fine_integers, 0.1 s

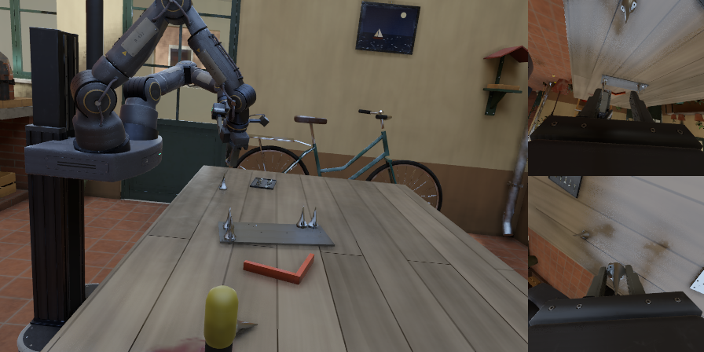R 449 -61 165, -12 41 -90, 48 -77 -42, 32. L 410 134 223, 20 -70 -69, 94 34 -7, 48. Base. Camera 585 -1313 415, -2 97 -23, 99 4 9
44903,-6059,16461,-25995,-7075,152,3179,41045,13367,22270,13711,20157,-6696,4774,0,0,0

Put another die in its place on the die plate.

45262,-10644,13859,-26585,-9610,-211,0,40617,16588,22428,14689,23134,-4668,4774,0,-5,-1
